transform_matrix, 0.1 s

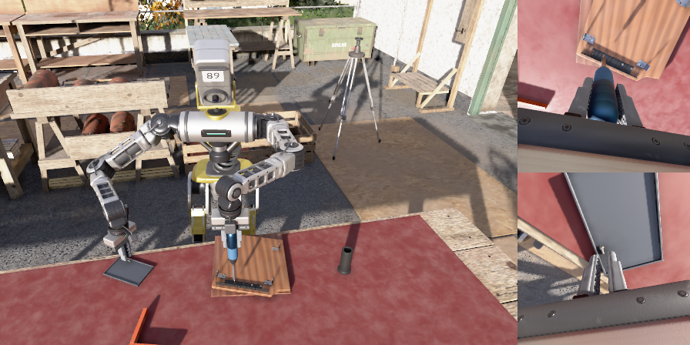R 436 -316 31, 0 0 -100, 90 -44 0, 12. L 555 86 206, -1 1 -100, -2 100 1, 32. Base. Camera 1407 168 1005, -85 0 -53, 0 100 0
right matrix: 0.438 0.899 -0.003 0.436 0.899 -0.438 -0.001 -0.316 -0.003 -0.002 -1.000 0.031; gripper: 0.012
left matrix: -1.000 -0.025 -0.009 0.555 -0.025 1.000 0.008 0.086 0.008 0.008 -1.000 0.206; gripper: 0.032
base: 0.000 0.000 0.000

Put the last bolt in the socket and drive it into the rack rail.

right matrix: 0.438 0.899 -0.003 0.438 0.899 -0.438 -0.001 -0.313 -0.003 -0.002 -1.000 0.026
left matrix: -1.000 -0.025 -0.009 0.553 -0.025 1.000 0.008 0.086 0.008 0.009 -1.000 0.202; gripper: 0.022
